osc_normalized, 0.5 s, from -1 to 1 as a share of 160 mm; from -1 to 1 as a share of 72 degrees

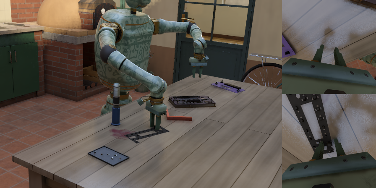R 535 -436 16, 0 0 -100, -93 37 0, 34. L 426 286 111, 0 1 -100, -70 -72 0, 34. Base. Camera 1328 -1839 692, -51 81 -30, 84 54 5

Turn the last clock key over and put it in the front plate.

[-0.001, 0.004, -0.006, 0.000, 0.000, 0.000, 0.51, 0.000, 0.000, 0.000, 0.000, 0.000, 0.000, 0.38, 0.000, 0.000, 0.000]
